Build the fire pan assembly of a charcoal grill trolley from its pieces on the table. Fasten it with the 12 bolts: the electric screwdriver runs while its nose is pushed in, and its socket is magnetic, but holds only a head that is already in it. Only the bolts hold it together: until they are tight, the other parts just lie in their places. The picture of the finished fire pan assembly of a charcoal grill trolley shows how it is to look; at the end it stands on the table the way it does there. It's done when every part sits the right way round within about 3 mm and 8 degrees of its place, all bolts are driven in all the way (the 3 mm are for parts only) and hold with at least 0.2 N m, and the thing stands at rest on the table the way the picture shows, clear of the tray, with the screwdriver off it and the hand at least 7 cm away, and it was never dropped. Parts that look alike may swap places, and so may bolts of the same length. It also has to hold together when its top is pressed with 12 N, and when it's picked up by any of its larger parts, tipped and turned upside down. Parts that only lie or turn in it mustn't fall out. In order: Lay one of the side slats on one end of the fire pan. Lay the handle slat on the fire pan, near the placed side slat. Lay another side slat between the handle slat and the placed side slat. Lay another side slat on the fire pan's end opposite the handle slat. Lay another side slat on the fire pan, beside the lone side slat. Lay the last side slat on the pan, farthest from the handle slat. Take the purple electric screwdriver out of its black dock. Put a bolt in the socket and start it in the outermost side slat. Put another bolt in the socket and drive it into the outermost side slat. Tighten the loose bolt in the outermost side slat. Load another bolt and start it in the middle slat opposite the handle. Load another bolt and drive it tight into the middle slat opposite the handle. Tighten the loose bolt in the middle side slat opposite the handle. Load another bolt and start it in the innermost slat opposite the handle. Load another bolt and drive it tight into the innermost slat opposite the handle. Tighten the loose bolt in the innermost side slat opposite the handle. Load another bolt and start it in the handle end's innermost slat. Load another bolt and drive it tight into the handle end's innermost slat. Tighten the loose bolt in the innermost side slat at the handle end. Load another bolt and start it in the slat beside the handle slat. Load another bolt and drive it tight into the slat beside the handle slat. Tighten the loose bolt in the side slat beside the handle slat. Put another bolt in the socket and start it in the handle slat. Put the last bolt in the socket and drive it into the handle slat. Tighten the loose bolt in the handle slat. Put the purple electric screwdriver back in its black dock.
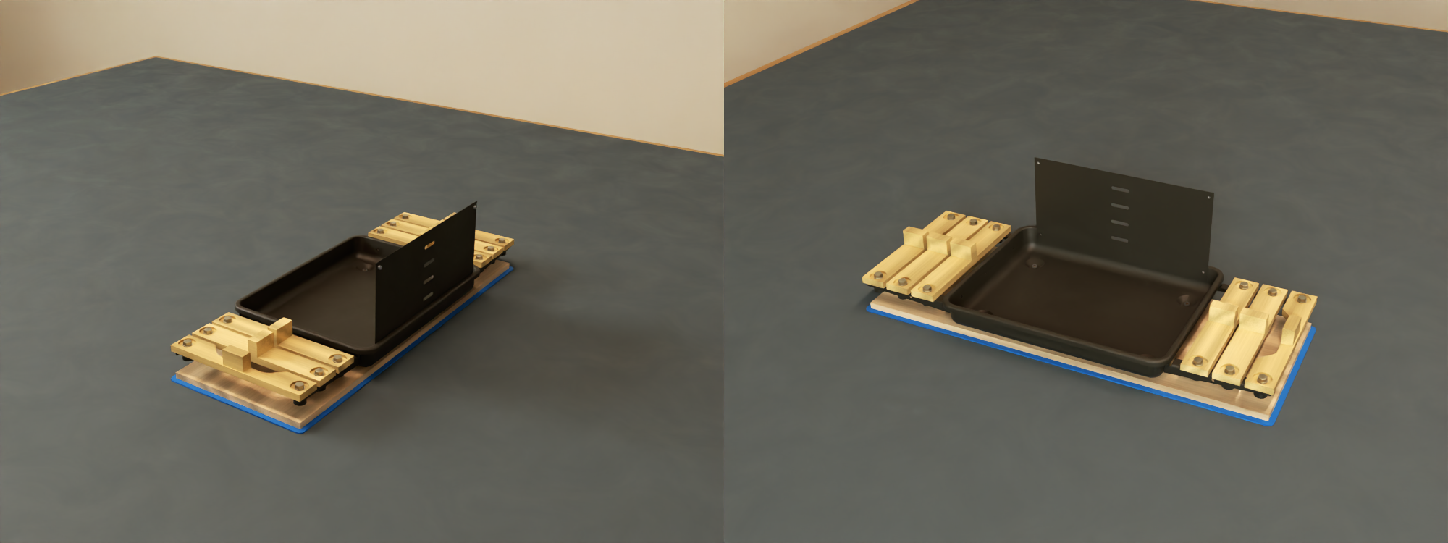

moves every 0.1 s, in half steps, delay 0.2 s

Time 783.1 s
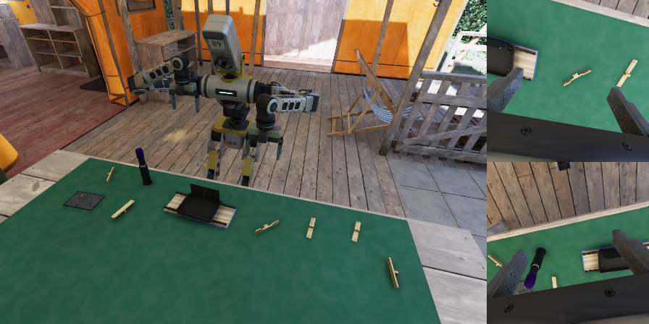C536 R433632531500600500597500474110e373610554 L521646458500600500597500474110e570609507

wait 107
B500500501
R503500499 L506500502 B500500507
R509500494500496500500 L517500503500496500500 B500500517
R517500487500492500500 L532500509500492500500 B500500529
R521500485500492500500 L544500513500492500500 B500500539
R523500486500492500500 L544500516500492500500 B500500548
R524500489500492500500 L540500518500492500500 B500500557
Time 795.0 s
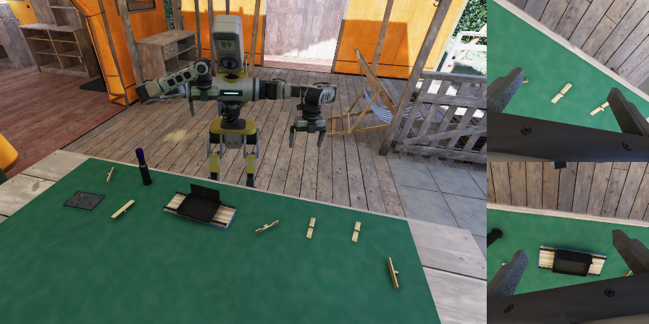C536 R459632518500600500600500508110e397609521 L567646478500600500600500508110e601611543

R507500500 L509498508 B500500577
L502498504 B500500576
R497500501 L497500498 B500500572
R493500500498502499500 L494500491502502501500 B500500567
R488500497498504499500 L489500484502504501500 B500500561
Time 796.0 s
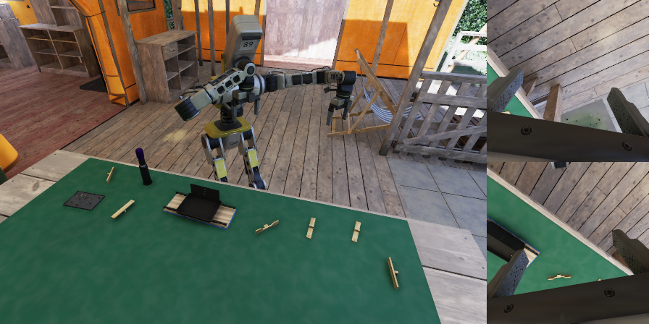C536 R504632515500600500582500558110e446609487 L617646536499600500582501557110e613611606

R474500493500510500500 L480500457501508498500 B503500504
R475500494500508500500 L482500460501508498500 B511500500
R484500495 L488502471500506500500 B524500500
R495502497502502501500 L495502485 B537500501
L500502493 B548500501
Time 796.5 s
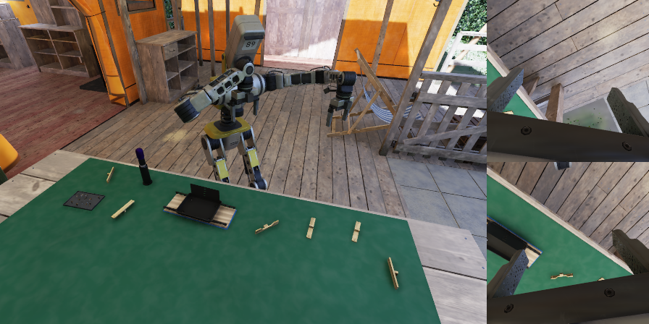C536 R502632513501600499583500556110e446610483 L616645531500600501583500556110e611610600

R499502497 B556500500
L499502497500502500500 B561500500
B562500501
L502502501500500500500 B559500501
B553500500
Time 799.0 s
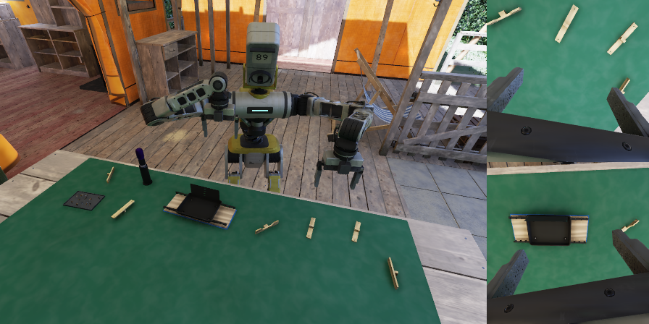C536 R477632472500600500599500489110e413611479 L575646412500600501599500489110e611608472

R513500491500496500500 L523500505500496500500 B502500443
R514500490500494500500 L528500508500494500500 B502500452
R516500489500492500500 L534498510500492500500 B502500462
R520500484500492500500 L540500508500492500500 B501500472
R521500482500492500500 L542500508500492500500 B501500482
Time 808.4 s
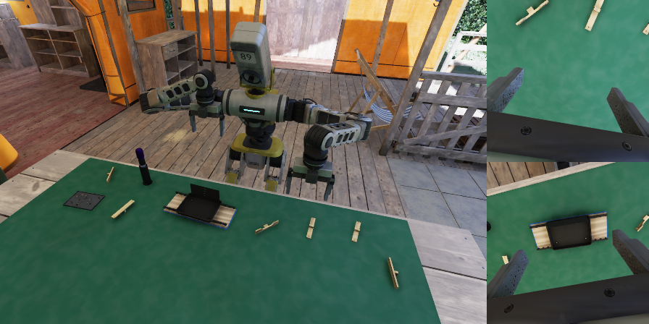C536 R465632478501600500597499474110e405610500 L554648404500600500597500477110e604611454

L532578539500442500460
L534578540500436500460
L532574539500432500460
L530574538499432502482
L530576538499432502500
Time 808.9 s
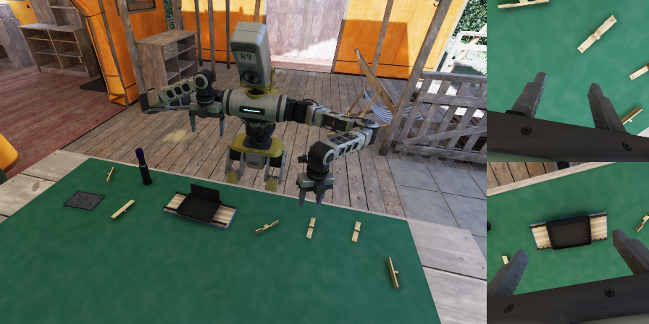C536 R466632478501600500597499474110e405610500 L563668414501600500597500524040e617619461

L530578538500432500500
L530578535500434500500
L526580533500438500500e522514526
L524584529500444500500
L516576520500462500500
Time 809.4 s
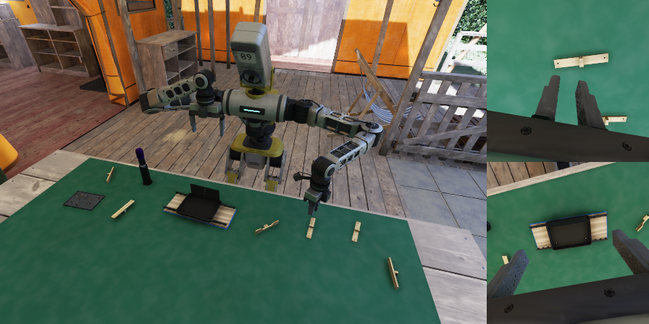C536 R466632478501600500597499474110e405610500 L571689424501600499563500577022e626626470

L511564512499484502500
L506548506
L502532501500500500500
L499518497
hold
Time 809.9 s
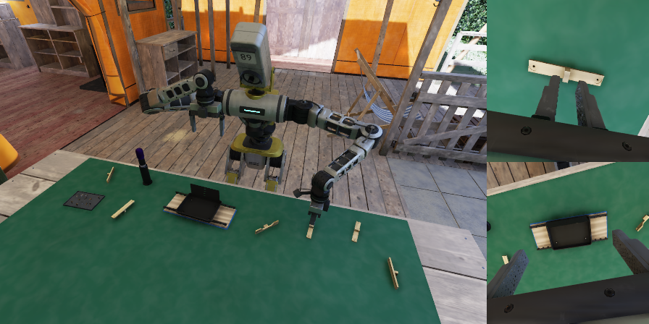C536 R466632478501600500597499474110e405610500 L575708429500600499538501592022e628630473

hold
hold
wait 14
L500508500
L500518500500498500500
L500524500501498498500
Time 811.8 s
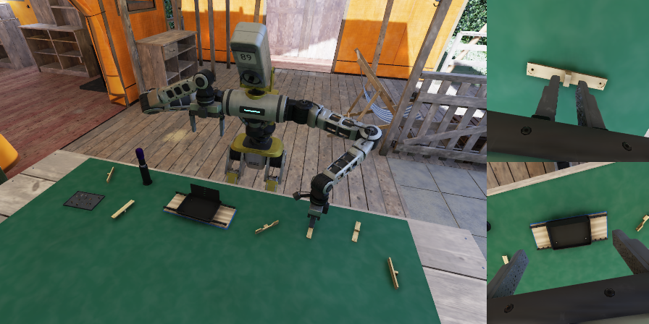C536 R466632478501600500597499474110e405610500 L575710428500600499539500592022e627631472

L500524500
L501514498
L501506498
hold
hold
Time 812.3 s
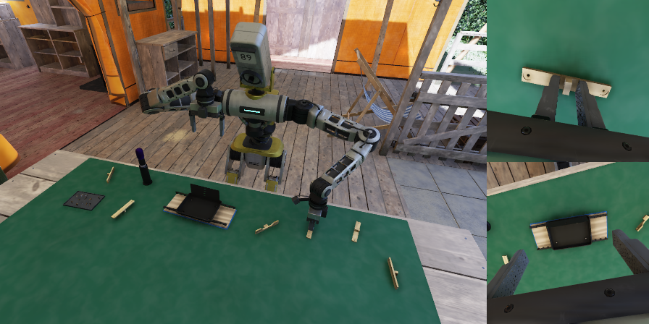C536 R466632478501600500597499474110e405610500 L575715428501600500538500593022e626633471

L500498500500500500478
hold
hold
hold
hold
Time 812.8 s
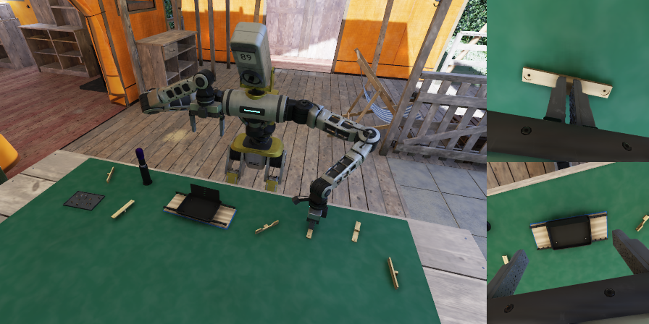C536 R466632478501600500597499474110e405610500 L575715428501600500538500593007e626633471

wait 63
L500494500
L498478499500498500500
L494466498500486500500
L485462502500464500500
L471462505502444501500
L456466505502434501500e486490481
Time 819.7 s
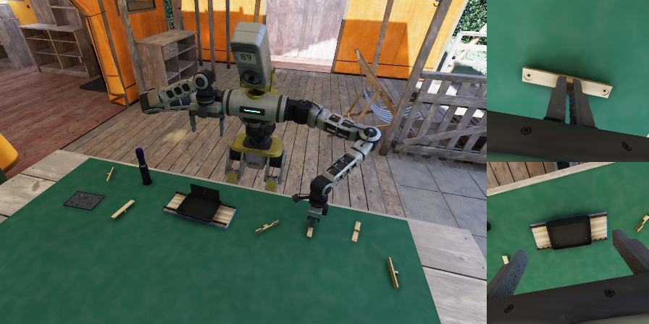C536 R466632478501600500597499474110e405610500 L575711428501600500534500594007e626631471

L446470506500432500500
L441474508500430500500
L437478510500430500500
L434480508499430502500
L431482508499430502500
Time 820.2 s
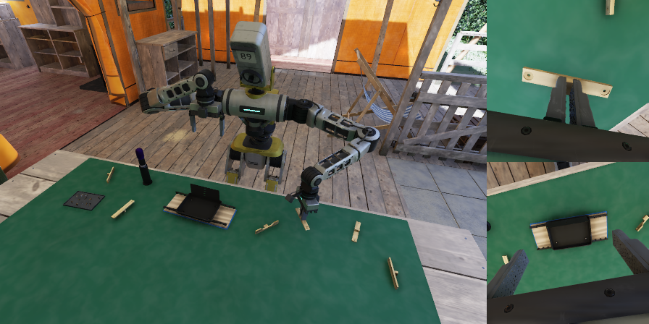C536 R466632478501600500597499474110e405610500 L563702430501600501474499597007e622630466

L428486509500430500500e454498461
L427488511500430500500
L427486511500428500500
L429488512500428500500
L427490511500430500500
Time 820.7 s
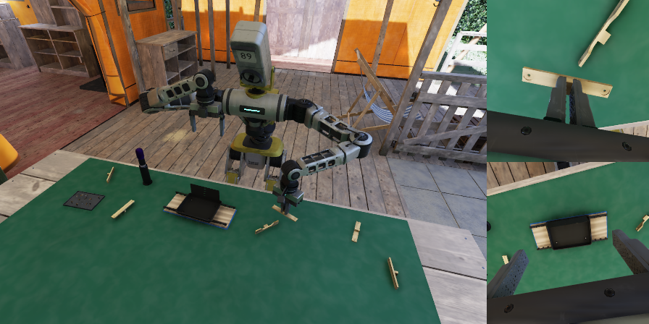C536 R466632478501600500597499474110e405610500 L544698433500600500420500561007e610630456

L424492511501430503500e441502470
L426492512501430503500
L427492511500428500500
L423494510500428500500
L420498514502430501500
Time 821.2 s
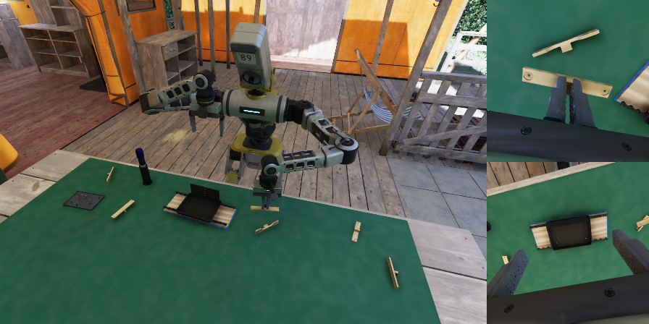C536 R465633477501600500597499474110e405611500 L524695436499600501400499498007e594632448

L419500512502430501500
L420502511500430500500
L418504510500430500500
L417508511500430500500
L417512511500432500500
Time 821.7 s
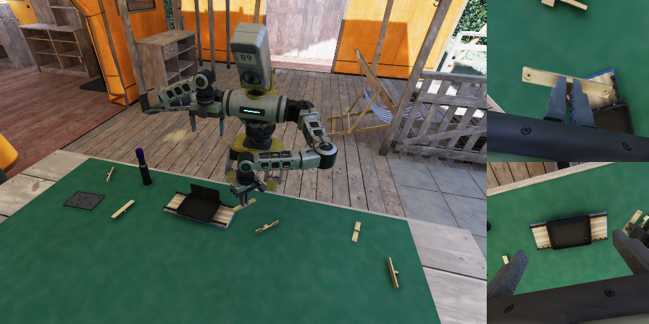C536 R466632478501600500597499474110e405610500 L502694439500600501423500436007e574634444

L425520510499444502500
L438530508501466503500
L458534507501486503500
L479532503
L496524500
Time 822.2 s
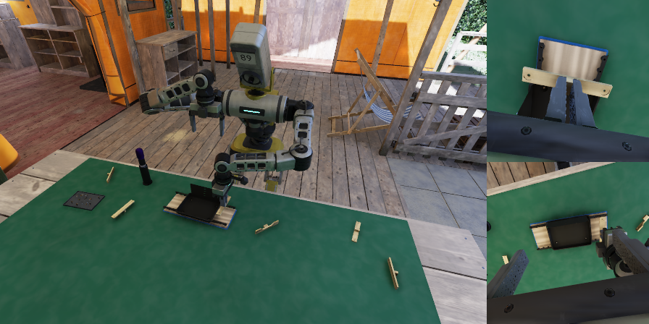C536 R465632478501600500597499474110e405610500 L481699443499600501467501406007e553639446

L501510498500500500500
hold
hold
hold
hold
hold
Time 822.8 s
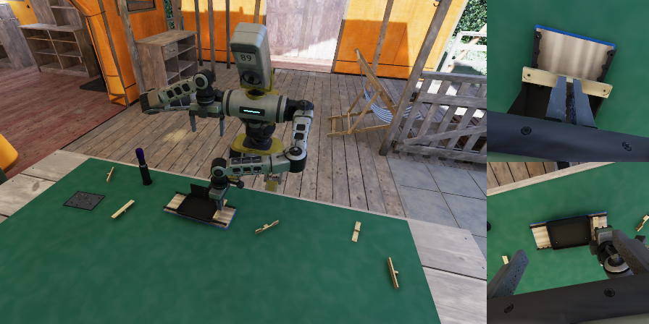C536 R466632478501600500597499474110e405610500 L478704443499600501468501405007e551641447

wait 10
L500506500498500499500
L502514501
L502518501
L501518498
L501516498
L500514500
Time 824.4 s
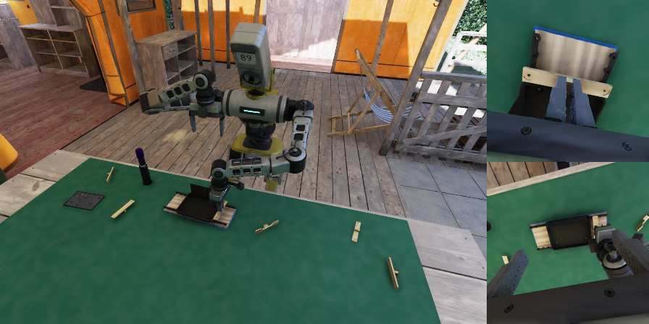C536 R466632478501600500597499474110e405610500 L479707443499600500468500405007e550642447

L500510500
L500508500
hold
hold
hold
hold
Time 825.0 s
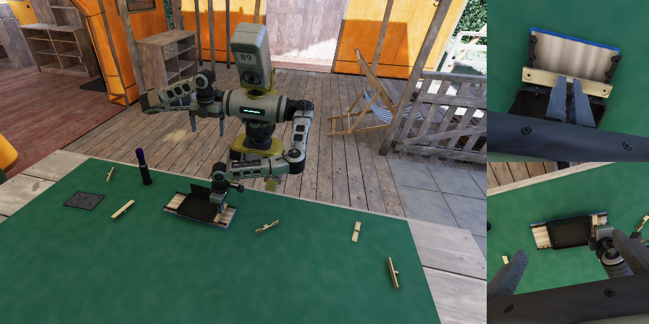C536 R466632478501600500597499474110e405610500 L479710443499600500468500405007e550644448

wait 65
L500502500501500498515
hold
hold
hold
L500494500
L500480500
L503464499499508502500
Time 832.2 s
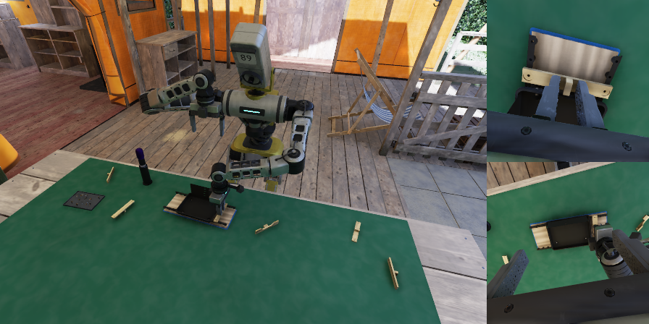C536 R466632478501600500597499474110e405610500 L479710443500600501468501405022e550644448

L509456496495526504500
L518456490494544506490
L528464489493558507500
L535474486490566508500
L540484485487568509500
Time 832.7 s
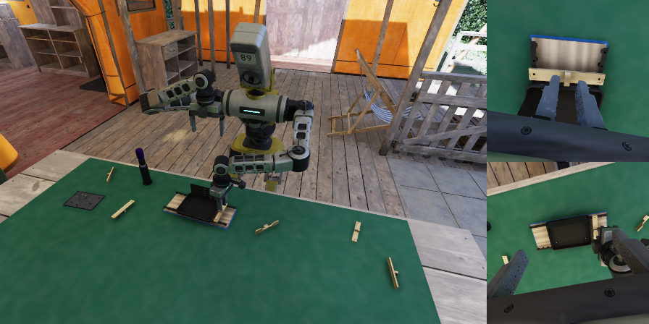C536 R466632478501600500597499474110e405610500 L481701442497600498451497413014e554639446

L543488485486568508500e563482495
L544492483485568505500
L545494481485568505500
L547498482483568504500
L547500482479568503500
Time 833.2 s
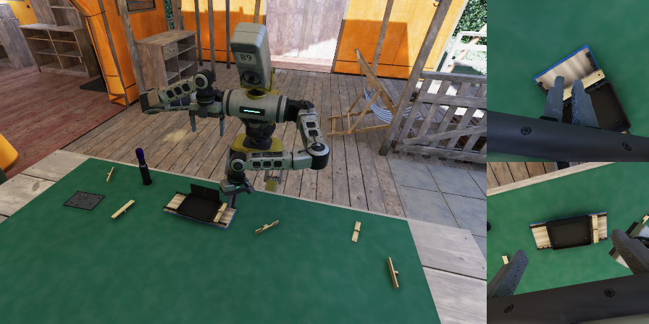C536 R466632478501600500597499474110e405610500 L492696438486599492410484460012e571634444

L547502482479566503500
L549506479478566501500e563490516
L550508477477566499500
L549512479474566500500
L551516480475564498500
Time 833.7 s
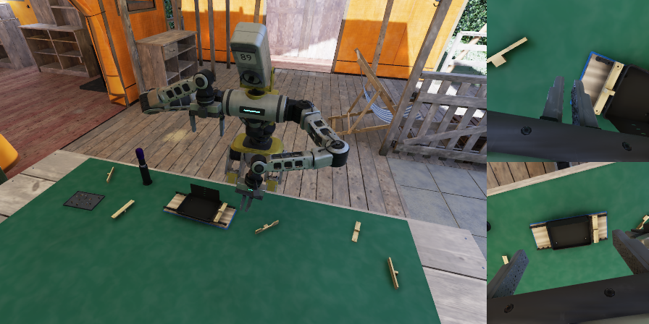C536 R466632478501600500597499474110e405610500 L505696432476596486405480525012e589633446

L549518479473564497500
L544524478472562496500
L537532479475550498500
L523540479487530499500
L509542482494512498500
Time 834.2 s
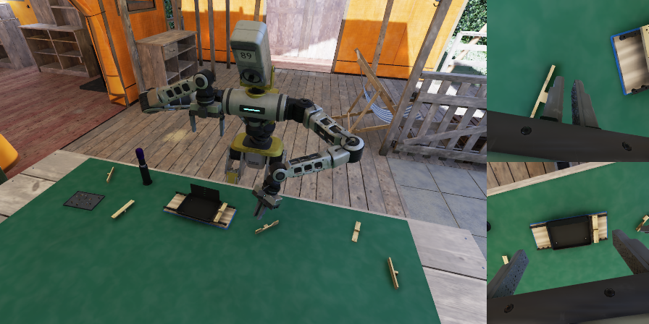C536 R466632478501600500597499474110e405610501 L517700427467592480434492574012e604632453

L499534487e488508493
L494522494500500500500
L495508497
hold
hold
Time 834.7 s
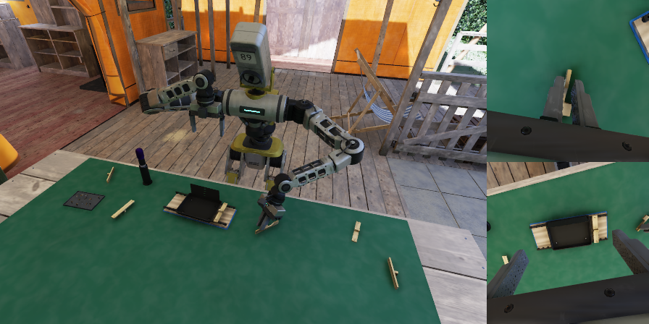C536 R465632477501600500597499474110e405610500 L520710422464591479450500586012e605635453

hold
hold
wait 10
L497508498
L493516493
L491522492
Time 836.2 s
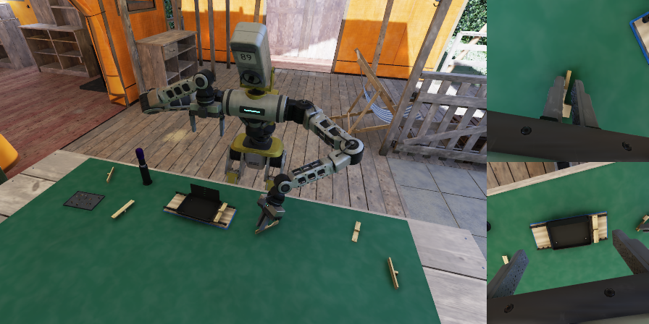C536 R466632478501600500597499474110e405610500 L520711422464591478449500586012e605635453

L492522495
L495514497
hold
hold
L500500500500500500488
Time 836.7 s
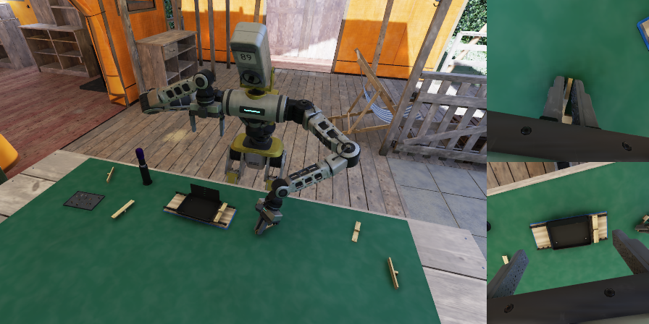C536 R466632478501600500597499474110e405610500 L518715421464591479449500586012e602638452

hold
hold
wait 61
R503502499 L500496500
R514508497498500499500e502488501 L500482500
R528516497498500496500e503478502 L499468502504502500500
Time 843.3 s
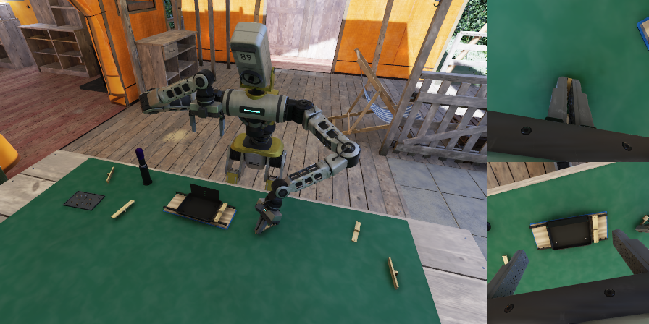C536 R466632478501600500597499474110e405610500 L518715421464591479449500586005e602638452

R548526495495500492500e508474498 L497458512521506501500
R564532493492502490460e515476491 L493452526538510500500
R574534492490502486460 L490454541553514498500
R580534494489502484460 L487458551562518499500
R581536492487502483460e528510470 L485460557564518500500
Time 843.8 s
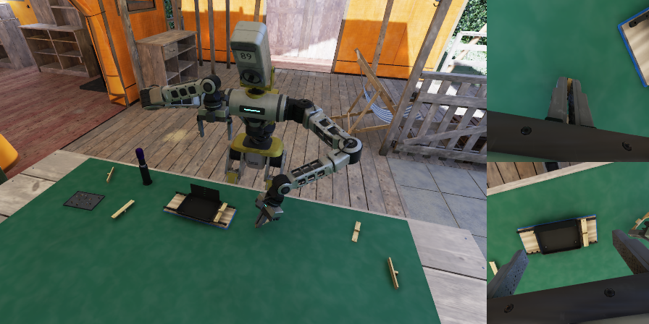C536 R475638476505600496596494473110e407605499 L517706423463593494453487587005e602633451

R581538492486500481462 L485462561565518498500
R578540493487500480500 L483462565566518497500
R576544492487502480500 L482462566564518496500
R573550489487502483500 L482464569563520495500
R565552491490502486500 L483464572563520495500
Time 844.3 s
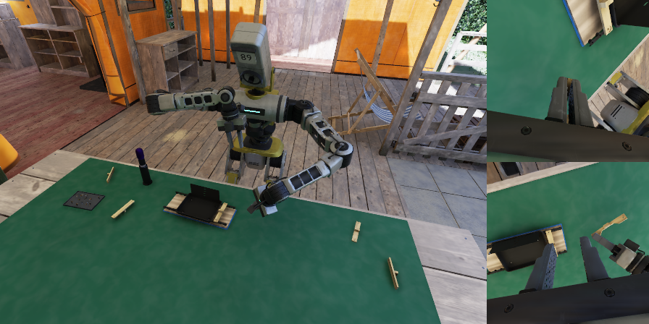C536 R497648474521597485594476475032e416608491 L514695439469579553466439571005e590636447

R547550489 L479460574561520494500
R531544489498500496500 L477454578555518495500
R518536490 L478454576541514495500
R511530493 L482460566527510495500
R509524494 L486470548513504499500
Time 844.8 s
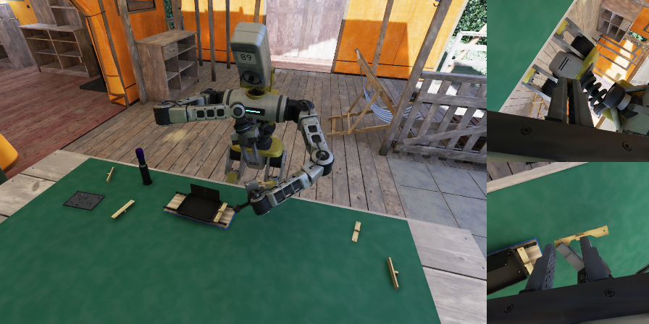C536 R512661471530593477590465475032e424616483 L508684459486538591471410533005e575644446

R506518494 L491480530
R504510498 L496490514
hold
hold
hold
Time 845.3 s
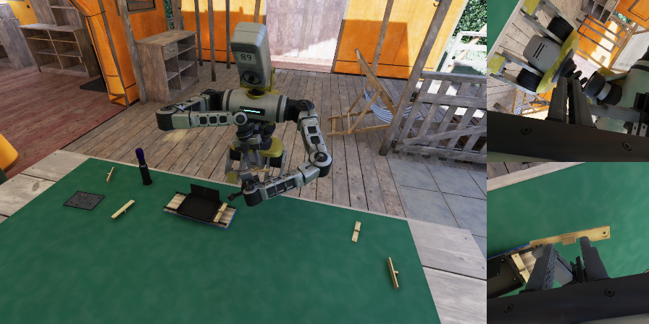C536 R514667470530593477590465476032e426619482 L505677470490527596471407523005e575646446

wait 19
R500504500
R502512497
R505518496
R508522495502502501500
R507518497
R504510498
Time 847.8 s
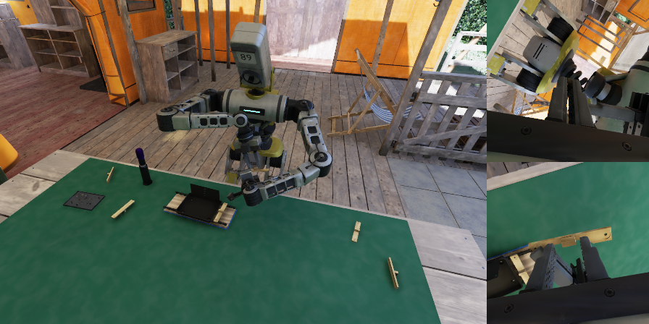C536 R515669469530593477590465476032e426620481 L505677470490527596471407523005e575646446

hold
R500500500
R502498501500500500468
hold
R500500500
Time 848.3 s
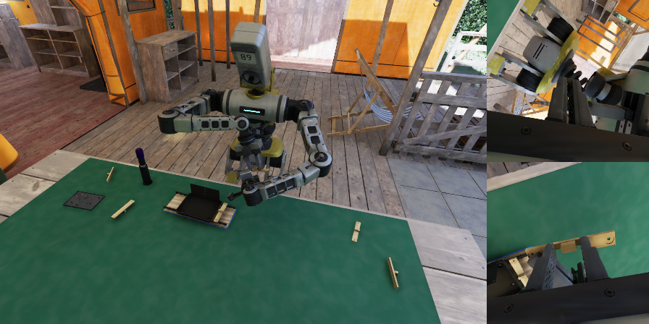C536 R516672469529593478590465474032e428622481 L505677470490527596471407523005e575646446

hold
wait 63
L500500500500500500514
hold
hold
hold
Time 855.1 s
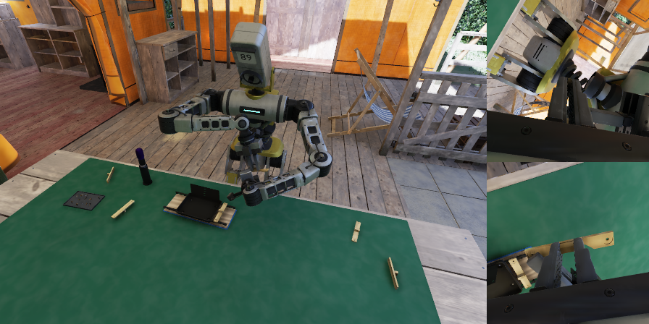C536 R516672469529593478590465474017e428622481 L505677470490527596471407523016e575646446

R500498500 L499500497
R498486503500502500500 L501496487
R491470506503506499500 L504492472e488486497
R481468500510522499500 L507490459497498493500
R469476492519542500500 L516496453492496483500
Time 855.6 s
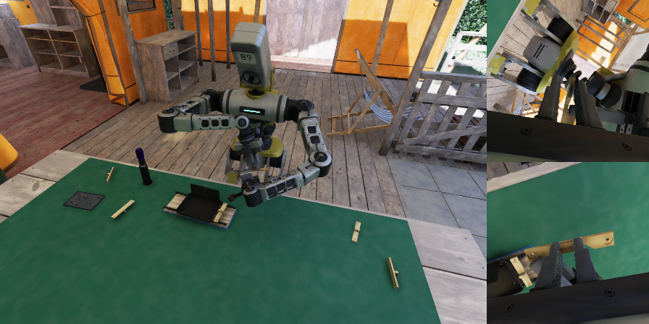C536 R515670469529593477590465473017e428621481 L505676468490527596471407523019e574645446

R465492478523558501500 L534500453485490467500
R464508468526564500500 L555504454478482453503
R464524460525566502500 L572510458475476446500
R464536456522568502500 L582514460473474445500
R463544453520570506500 L590516462472470447500
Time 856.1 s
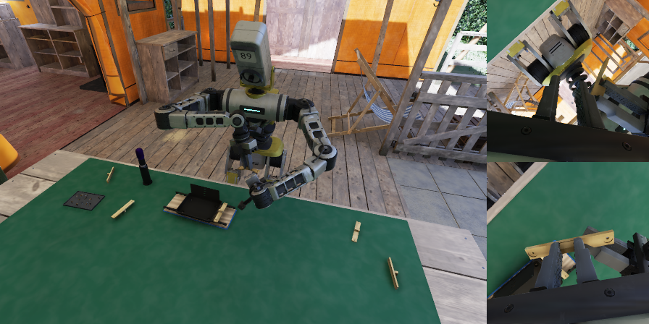C536 R508667465522596483571473435017e424618483 L512676457490539591448420529022e577637445

R464546451519568507500e507512497 L593518464472466447500
R464552449517568506500 L597518467473464450500e572456524
R462558445515568507500 L600518469474464455500
R463568446511566509500 L597518469474462460500
R468580446510562511500 L595522470474458460500
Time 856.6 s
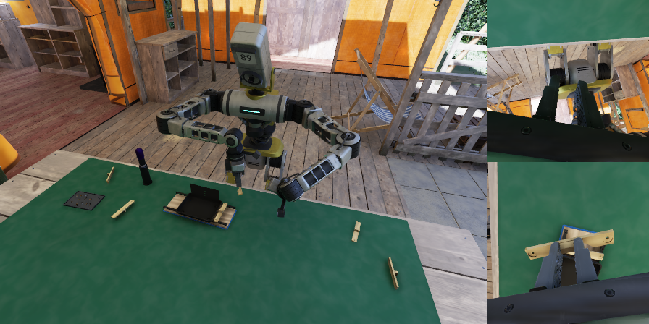C536 R497680450509599494509493401017e425622482 L540680446492569572407468520022e597626449

R474578455507544507500 L593518469474456462500
R483574468502524504500 L596518471474456467500
R492560483499510502500 L598520472473456468500
R498542496 L597520474473456471500
R500520500 L597522474474454477500
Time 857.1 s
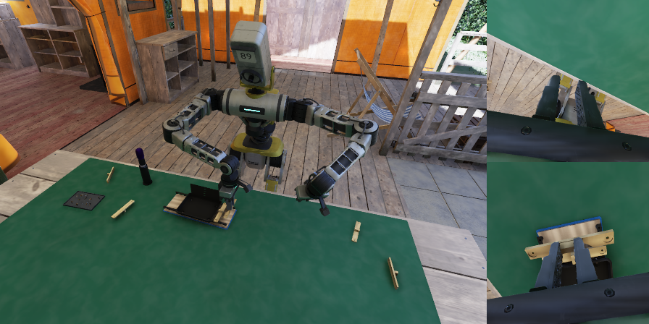C536 R489701439501600500468500405017e431631480 L566686437494587549402503482022e616620460

L597526474473452478500
L598528477474452481500
L597528478475454484500
L598530477475454487500
L598532477474454488500
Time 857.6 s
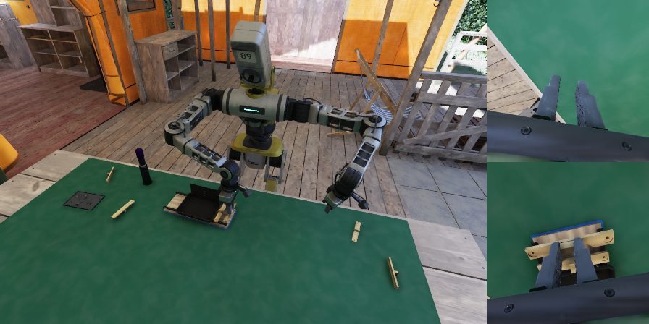C536 R489704438501600499467499405017e431634480 L593693430496597523421512439022e630621476

L594536479477458492500
L587540479480464494500
L569544484486478496500
L548544492
L524538499
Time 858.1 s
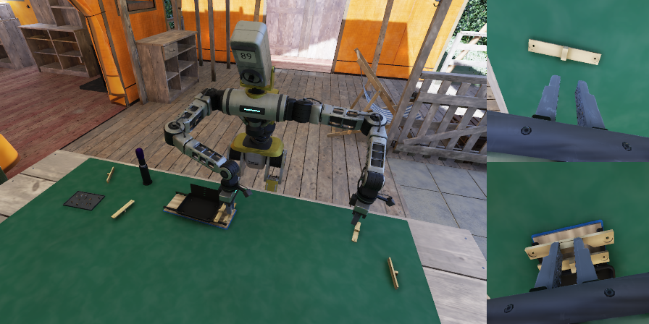C536 R489704438501600499468499405017e431634480 L618703424499600502451501413022e637625489

L507530500
L500518500
hold
hold
L499500502
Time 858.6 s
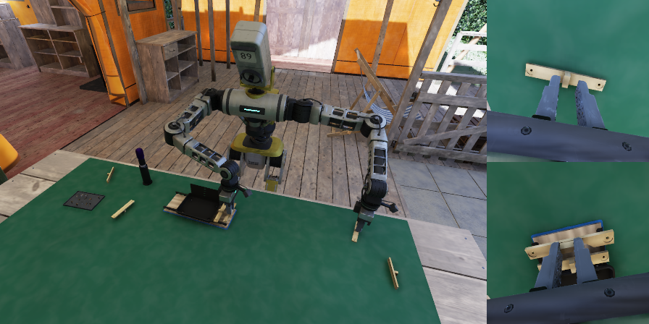C536 R489704438501600499468499405017e431634480 L623711424499600500452500412022e637626488

hold
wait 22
L500508500
L499518502
L499524502
L499522502
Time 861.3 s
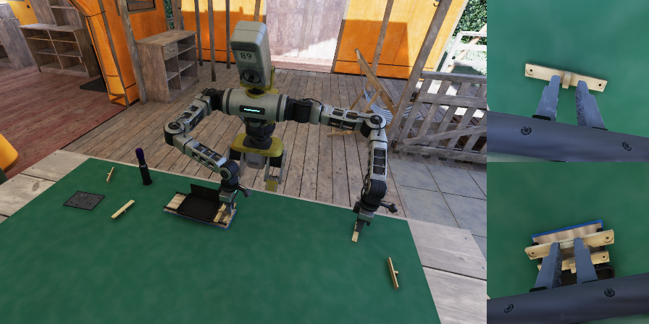C536 R489704438501600499468499405017e431634480 L623712424499600500452500412022e637626487

L501516503
hold
L500500500
L500498500500500500478
hold
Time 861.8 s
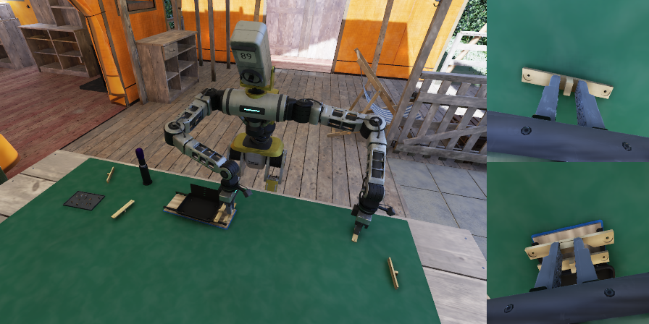C536 R489704438501600499468499405017e431634480 L622716424499600500452500412022e636626486

L500500500
hold
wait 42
R502490501503500502500
R501482503505502508500
R499484502509502520500
